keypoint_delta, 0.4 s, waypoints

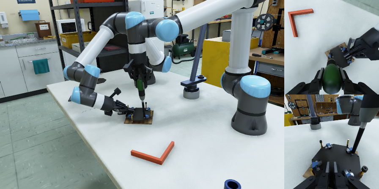R -90 491 977, 87 45 22, 23 4 -97, 8. L -22 324 920, 4 100 2, -82 2 58, 36. Camera 1295, -2 38 92, 100 5 0

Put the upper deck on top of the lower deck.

R481470497498503505500504496 L500459489510501494494501505
